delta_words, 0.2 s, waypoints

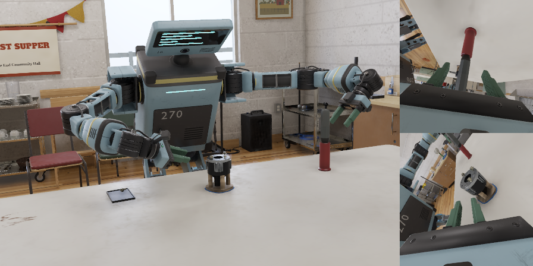R -68 354 1368, 76 36 54, 29 56 -78, 23. L 527 305 1597, -66 71 -26, 36 0 -93, 75. Base. Camera 1247, -1 20 98, 100 5 0

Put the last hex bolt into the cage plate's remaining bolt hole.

R left 17 down 5 away 1 tipaway 4 cw 5 tipleft 7 L right 0 B500500500
